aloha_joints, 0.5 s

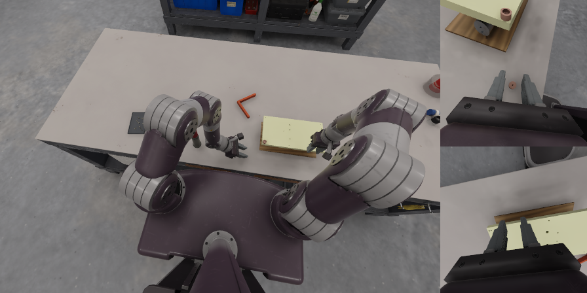R joints 29 24 66 66 1 25 -30, 383 -368 152, -1 1 -100, 0 100 1, 30. L joints -19 56 63 61 119 46 0, 363 -60 48, 13 -70 -70, -98 -19 1, 36. Torso joints 832. Base. Camera 1 8 924, 39 6 -92, 16 -99 0
[-0.325, 0.981, 1.099, 1.068, 2.083, 0.795, -0.002, 0.38, 0.514, 0.412, 1.151, 1.145, 0.011, 0.429, -0.528, 0.32, 0.832, 0.000, 0.000, 0.000]

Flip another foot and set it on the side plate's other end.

[-0.327, 1.000, 1.096, 1.054, 2.090, 0.792, -0.005, 0.38, 0.515, 0.413, 1.151, 1.145, 0.017, 0.429, -0.534, 0.32, 0.832, 0.000, 0.000, 0.000]
